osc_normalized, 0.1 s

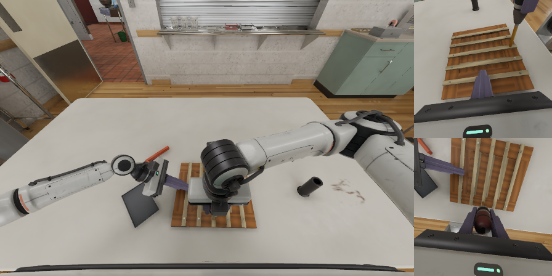R 266 -25 145, 1 0 -100, 0 -100 0, 37. L 378 80 33, 0 -72 -70, -100 1 -1, 0. Base. Head 0 48. Camera 147 0 593, 67 0 -74, 0 -100 0

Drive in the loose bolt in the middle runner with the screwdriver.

[0.000, 0.000, 0.000, 0.000, 0.000, 0.000, 1.00, 0.000, 0.000, 0.000, 0.000, 0.000, 0.000, 1.00, 0.000, 0.000, 0.000, 0.000, 0.000]
